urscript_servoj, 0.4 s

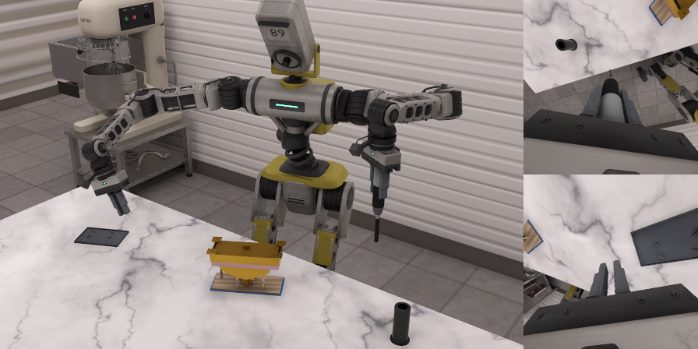R joints 71 71 -84 75 -69 77 -3, 442 -416 115, 0 39 -92, 3 -92 -39, 12. L joints 128 65 -116 94 -74 98 -19, 430 379 321, -1 0 -100, -71 -71 0, 31. Torso joints 413. Base. Camera 1891 715 1031, -83 -38 -41, -41 91 -2
servoj([1.2463, 1.2397, -1.4665, 1.3097, -1.2081, 1.3354, -0.0561]) # right
rq_move(227) # right
servoj([2.2280, 1.1428, -2.0206, 1.6356, -1.3000, 1.7161, -0.3336]) # left
rq_move(184) # left
set_torso([0.413])
set_base([0.000, 0.000, 0.0000])

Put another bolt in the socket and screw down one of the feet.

servoj([1.2536, 1.1834, -1.5224, 1.1061, -1.4433, 1.3049, 0.2205]) # right
servoj([2.2297, 1.1420, -2.0195, 1.6347, -1.2992, 1.7182, -0.3334]) # left
rq_move(207) # left
set_base([0.000, 0.000, -0.0001])
